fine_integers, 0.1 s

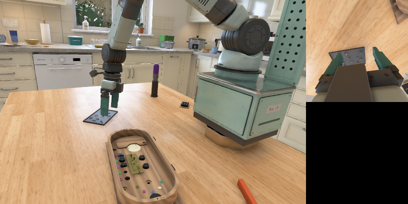R 400 -289 66, 9 1 -100, 63 77 6, 94. Camera 606 414 370, -47 -81 -35, -87 48 7
39994,-28898,6552,10262,28839,613,9400

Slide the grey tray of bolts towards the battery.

39649,-31155,5868,11087,29264,35,9400
